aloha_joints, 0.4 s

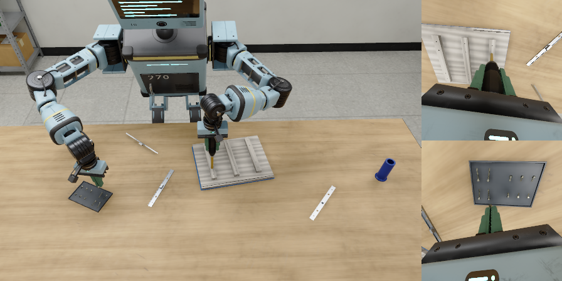R joints 123 45 -110 87 -84 69 54, 570 -278 811, 2 7 -100, -22 -97 -8, 2. L joints 111 38 -73 105 86 -103 65, 500 176 927, 0 0 -100, -1 -100 0, 29. Torso joints 371. Base. Camera 1349 127 1871, -68 3 -73, 5 100 0
[1.942, 0.671, -1.280, 1.839, 1.506, -1.789, 1.138, 0.27, 2.152, 0.781, -1.917, 1.524, -1.463, 1.209, 0.939, 0.01, 0.371, 0.000, 0.000, 0.000]

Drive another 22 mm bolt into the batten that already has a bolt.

[1.931, 0.670, -1.290, 1.838, 1.493, -1.781, 1.137, 0.00, 2.111, 0.834, -1.780, 1.681, -1.336, 1.113, 0.392, 0.00, 0.373, 0.000, 0.000, 0.000]
